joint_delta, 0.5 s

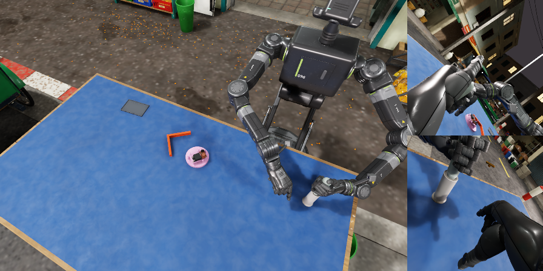R joints 81 12 -81 60 87 -50 -16, 617 44 101, 3 6 -100, 51 86 6, 68, tips 15 -10 124, 15 103 125, 6 43 74, -10 40 66, -21 39 59. L joints 56 46 -72 74 20 50 137, 551 137 207, -19 -95 23, -97 15 -19, 0, tips 69 -93 79, 21 -41 82, 6 -32 71, -11 -30 67, -28 -41 71. Torso joints 254. Base. Camera 1129 -59 1065, -52 -27 -81, -44 90 -1

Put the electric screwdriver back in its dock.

R499499500498501500498500t500500500i500502500m500500500r500500500l500500499 L500506499509501489502500t496498501i502459523m499452539r498451538l497475519 B500500500
